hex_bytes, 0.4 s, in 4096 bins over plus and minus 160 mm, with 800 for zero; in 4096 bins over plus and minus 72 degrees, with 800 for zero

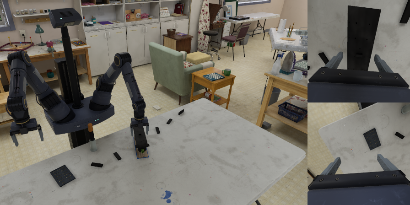R -646 778 943, 1 100 0, 93 -1 36, 110. L -87 974 1273, 0 100 -2, 98 0 20, 94. Base. Camera 1081, 1 50 87, 100 -1 0

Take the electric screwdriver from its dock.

8008008008008008000008038006A780080080024B800800800
